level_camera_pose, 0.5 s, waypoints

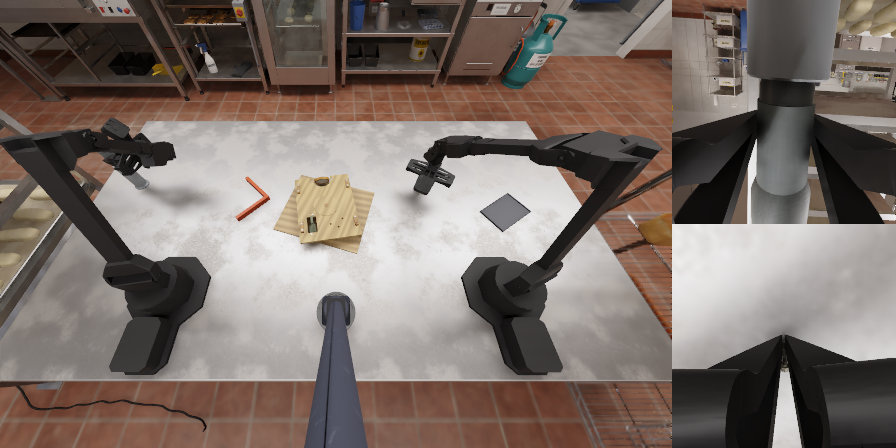R 306 640 511, 0 100 0, 86 0 -51, 2. L -729 514 547, -99 11 1, -1 0 -100, 30. Head 0 60. Camera 1412, 0 87 50, 100 0 0
R577660378500600500586500449002 L318628387401511501499500400030 E500500

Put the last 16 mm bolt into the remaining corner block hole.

R575654377500600500586500450000 L318630387401513500500500400056
